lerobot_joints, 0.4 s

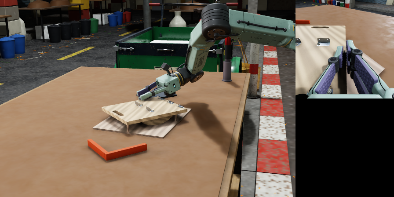R joints -31 106 126 111 144 101 -136, 821 74 56, 66 70 -26, 73 -68 0, 6. Torso joints 608. Base. Camera 386 1511 483, 27 -92 -28, -96 -27 -2
{"j1.pos": -31.2, "j2.pos": 106.2, "j3.pos": 126.5, "j4.pos": 110.6, "j5.pos": 144.5, "j6.pos": 101.4, "j7.pos": -136.5, "grip.pos": 5, "t1.pos": 608.1, "forward.pos": 0.0, "left.pos": 0.0, "turn_left.pos": 0.0}

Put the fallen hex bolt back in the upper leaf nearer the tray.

{"j1.pos": -31.6, "j2.pos": 106.6, "j3.pos": 125.9, "j4.pos": 110.9, "j5.pos": 144.0, "j6.pos": 101.1, "j7.pos": -136.2, "grip.pos": 0, "t1.pos": 608.2, "forward.pos": 0.0, "left.pos": 0.0, "turn_left.pos": 0.0}
